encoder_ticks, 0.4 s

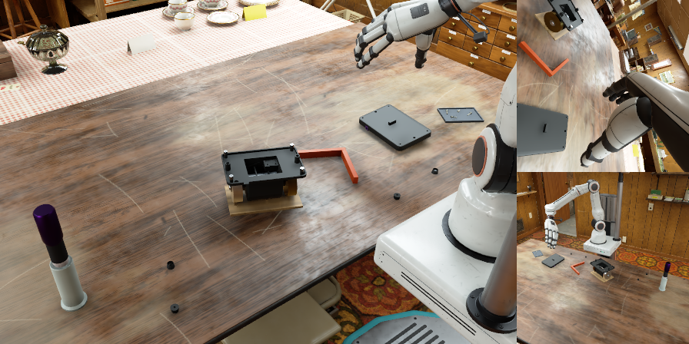R joints 43 3 117 -104 -70 58, 537 -208 208, 43 -16 -89, 50 86 8, 136, tips 21 -14 176, 30 147 177, 6 147 178, -18 148 173, -40 146 147. Torso joints 428. Camera -271 785 766, 66 -46 -60, -58 -82 0
2536,2079,3382,865,1247,2705,136,21,-14,176,30,147,177,6,147,178,-18,148,173,-40,146,147,428

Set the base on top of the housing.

2513,2208,3263,749,1123,2825,136,21,-14,176,30,147,177,6,147,178,-18,148,173,-40,146,147,428
